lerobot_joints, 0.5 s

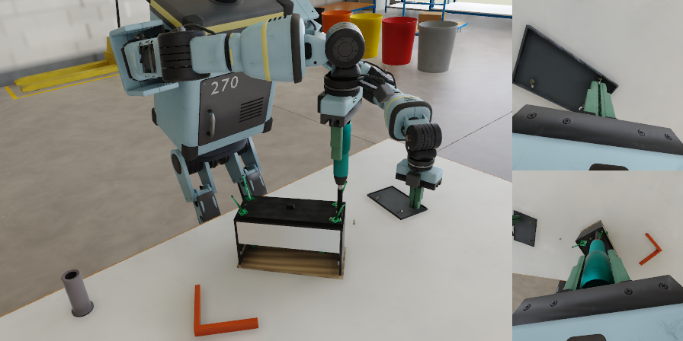R joints 121 13 -98 59 -77 92 21, 597 -96 324, -1 -1 -100, 42 -91 0, 36. L joints 69 30 -60 68 -123 84 131, 557 257 15, 0 -1 -100, 98 18 0, 2. Torso joints 469. Base. Camera 1143 -685 716, -72 50 -48, 60 80 -7
{"right_j1.pos": 120.7, "right_j2.pos": 12.6, "right_j3.pos": -97.9, "right_j4.pos": 59.2, "right_j5.pos": -76.7, "right_j6.pos": 92.3, "right_j7.pos": 21.4, "right_grip.pos": 33, "left_j1.pos": 69.0, "left_j2.pos": 29.7, "left_j3.pos": -59.9, "left_j4.pos": 68.2, "left_j5.pos": -123.4, "left_j6.pos": 84.2, "left_j7.pos": 131.3, "left_grip.pos": 2, "t1.pos": 468.9, "forward.pos": 0.0, "left.pos": 0.0, "turn_left.pos": 0.0}

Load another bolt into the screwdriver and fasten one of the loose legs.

{"right_j1.pos": 120.6, "right_j2.pos": 10.8, "right_j3.pos": -97.8, "right_j4.pos": 55.7, "right_j5.pos": -76.4, "right_j6.pos": 93.5, "right_j7.pos": 19.7, "right_grip.pos": 0, "left_j1.pos": 69.0, "left_j2.pos": 29.8, "left_j3.pos": -60.0, "left_j4.pos": 68.0, "left_j5.pos": -123.6, "left_j6.pos": 84.0, "left_j7.pos": 131.2, "left_grip.pos": 0, "t1.pos": 468.9, "forward.pos": 0.0, "left.pos": 0.0, "turn_left.pos": 0.0}
